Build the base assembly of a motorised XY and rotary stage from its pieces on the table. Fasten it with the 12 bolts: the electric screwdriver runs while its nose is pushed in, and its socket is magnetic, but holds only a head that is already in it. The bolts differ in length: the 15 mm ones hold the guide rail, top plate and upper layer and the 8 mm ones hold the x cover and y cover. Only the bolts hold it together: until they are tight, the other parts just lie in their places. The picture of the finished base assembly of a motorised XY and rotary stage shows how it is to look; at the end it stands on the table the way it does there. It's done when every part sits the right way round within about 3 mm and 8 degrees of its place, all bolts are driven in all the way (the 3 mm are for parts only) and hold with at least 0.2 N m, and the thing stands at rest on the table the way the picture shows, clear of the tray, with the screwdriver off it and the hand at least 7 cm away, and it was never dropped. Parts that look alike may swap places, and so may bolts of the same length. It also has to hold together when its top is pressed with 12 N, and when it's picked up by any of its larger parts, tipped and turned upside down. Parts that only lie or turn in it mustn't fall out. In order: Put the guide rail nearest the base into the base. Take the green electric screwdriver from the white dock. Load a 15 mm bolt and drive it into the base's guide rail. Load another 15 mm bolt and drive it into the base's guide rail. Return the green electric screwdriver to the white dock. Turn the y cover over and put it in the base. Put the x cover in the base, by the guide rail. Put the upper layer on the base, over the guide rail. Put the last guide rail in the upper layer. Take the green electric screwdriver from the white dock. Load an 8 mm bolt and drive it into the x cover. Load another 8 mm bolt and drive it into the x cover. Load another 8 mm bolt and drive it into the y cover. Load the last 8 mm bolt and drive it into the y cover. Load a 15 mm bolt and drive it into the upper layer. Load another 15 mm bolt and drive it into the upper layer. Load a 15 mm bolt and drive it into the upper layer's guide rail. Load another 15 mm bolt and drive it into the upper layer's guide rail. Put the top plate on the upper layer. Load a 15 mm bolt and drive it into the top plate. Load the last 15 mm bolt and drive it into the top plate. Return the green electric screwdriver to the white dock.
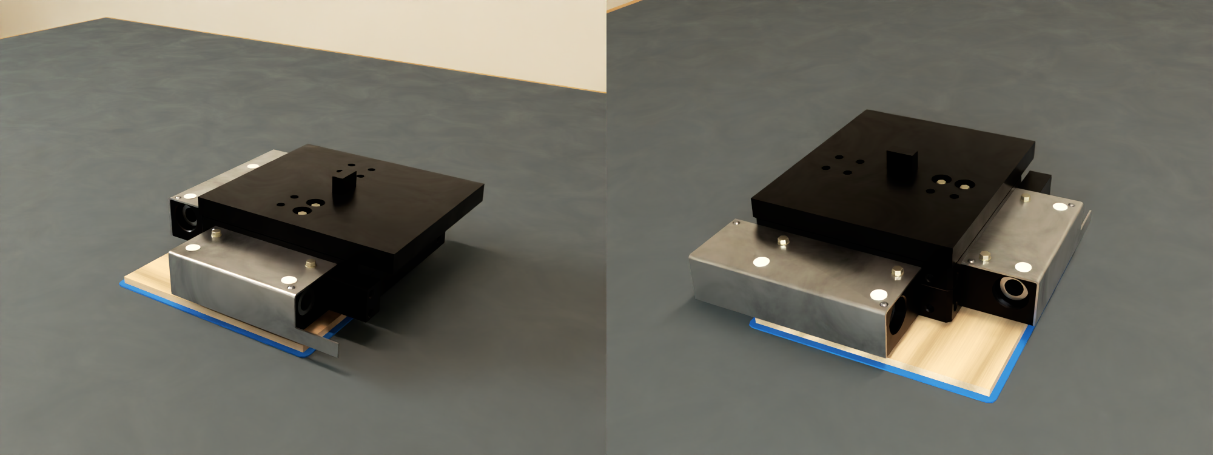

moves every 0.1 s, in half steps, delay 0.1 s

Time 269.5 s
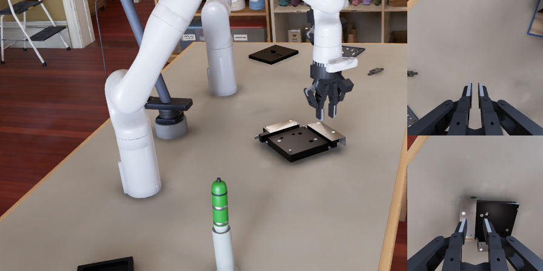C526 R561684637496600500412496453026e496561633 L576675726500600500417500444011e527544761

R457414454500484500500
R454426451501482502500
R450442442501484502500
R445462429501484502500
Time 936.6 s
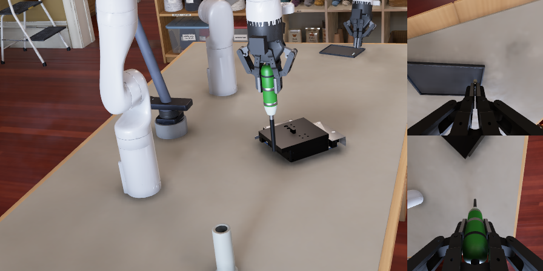C526 R522637575499600500591501458031e449540596 L623705826481594471582499443002e577598809

R499496503 L478456464490536497500
R501490513500498500500 L469468447489546498500
R503480525500494500500 L464480439486550497500
R507476542500490500500 L462490433484552498500
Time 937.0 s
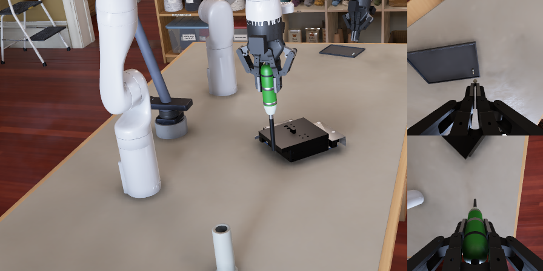C526 R522637576499600500591501458031e449540596 L619698819476593471567494426002e575592806

R509478557500488500500 L458496435482554498500
R510486571500488500500 L457500433480554497500
R508492578498488501500 L457500431479552495500
R509502580500486500500 L455502433479550495500
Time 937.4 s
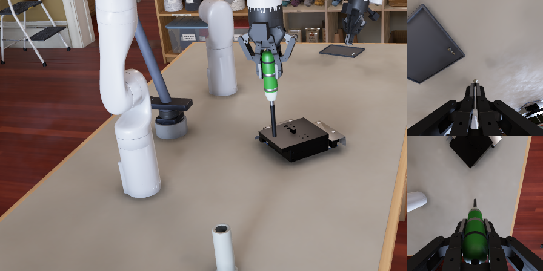C526 R524633589499600500594501466031e448540599 L610696804467590470529480406002e573585801

R511506579499484498500 L457502431477552496500e490484495
R511508579500486500500 L458500430477552496500
R510506582500486500500 L458498428475550497500
R510508582502486499500 L460496429473548495500
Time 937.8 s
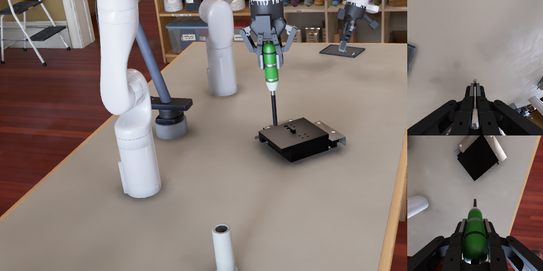C526 R526634604499600499597500475031e449540600 L602697791459586470497466406002e571582800

R510508584502486499500 L459498432473548495500
R510508582500486500500 L457500433473548495500
R510506584500486500500 L455500432471548496500
R510506582499486498500 L455500432469546497500
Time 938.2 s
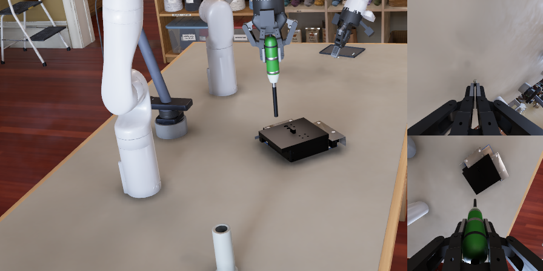C526 R528636621499600499599501485031e454541600 L593697776452582470464450421002e571581798

R512508583500486500500 L455500434469546497500
R512506583500486500500 L455500432466546496500
R510508582500486500500 L457500431466544496500
R512506581501486497500 L458500430466542496500
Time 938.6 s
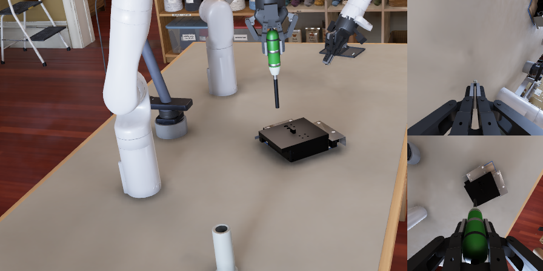C526 R531638640499600498600501496031e466543603 L582697760443576470438436455002e572582798

R513506579502486499500 L460502428464542495500
R512506577500484500500 L458502428462542495500
R511508579500484500500 L458500430462542495500
R509508580500486500500 L459498432462540495500
